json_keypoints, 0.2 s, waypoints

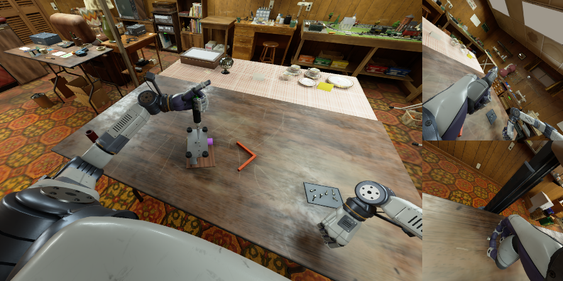R 352 -327 25, 0 -1 -100, -90 44 0, 0, tips 17 41 105, 19 55 108, 6 45 63, -10 43 56, -22 42 51. L 513 194 344, -26 -97 -2, -97 26 -3, 0, tips 66 -95 79, 22 -35 64, 5 -33 67, -11 -33 67, -28 -42 74. Base. Head 22 49. Camera 122 29 652, 60 24 -76, 37 -93 0
{"right": {"points": [352.1, -326.2, 144.5, 361.2, -331.4, 24.5, 343.3, -322.5, 24.5], "thumb": [17.5, 40.9, 105.5], "index": [18.7, 54.6, 107.7], "middle": [6.2, 45.2, 62.8], "ring": [-10.0, 43.0, 55.9], "little": [-21.7, 41.5, 51.2]}, "left": {"points": [544.4, 309.5, 346.4, 503.6, 196.3, 343.4, 522.9, 191.1, 343.9], "thumb": [65.7, -95.0, 79.4], "index": [22.2, -35.3, 64.3], "middle": [4.8, -33.4, 67.1], "ring": [-11.1, -32.8, 67.0], "little": [-28.4, -41.7, 73.6]}, "base": [0.0, 0.0, 0.000], "head": [0.384, 0.862]}

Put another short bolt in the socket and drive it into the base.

{"right": {"points": [356.4, -317.6, 154.5, 363.5, -325.8, 34.5, 346.6, -315.1, 34.5], "thumb": [19.6, 52.3, 98.5], "index": [21.0, 43.9, 101.2], "middle": [6.2, 45.3, 62.8], "ring": [-10.2, 43.3, 55.7], "little": [-20.9, 40.6, 52.2]}, "left": {"points": [542.7, 287.2, 366.2, 501.8, 174.0, 363.5, 521.1, 168.8, 363.8], "thumb": [64.1, -96.0, 79.6], "index": [22.0, -38.7, 59.1], "middle": [4.8, -37.8, 60.6], "ring": [-11.3, -35.5, 61.7], "little": [-28.5, -42.5, 72.3]}, "base": [0.0, -0.2, 0.000], "head": [0.382, 0.862]}
